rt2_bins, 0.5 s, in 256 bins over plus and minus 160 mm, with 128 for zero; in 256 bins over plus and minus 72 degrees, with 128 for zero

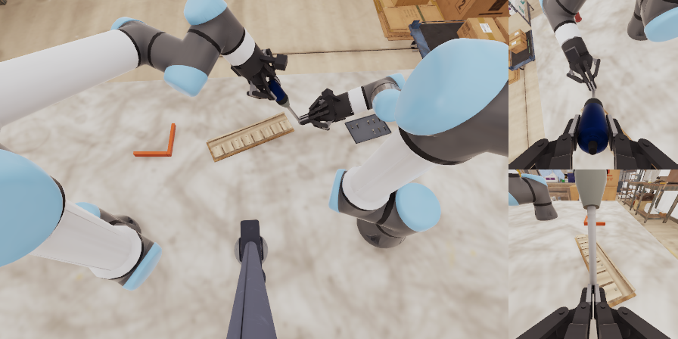R 402 -205 111, 0 86 -51, 100 0 0, 2. L 399 -81 276, 2 -53 -85, -91 34 -24, 36. Camera -100 -3 841, 41 -2 -91, -6 -100 0

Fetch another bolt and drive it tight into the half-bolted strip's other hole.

0 128 127 128 128 128 128 205 128 128 128 128 128 128 176
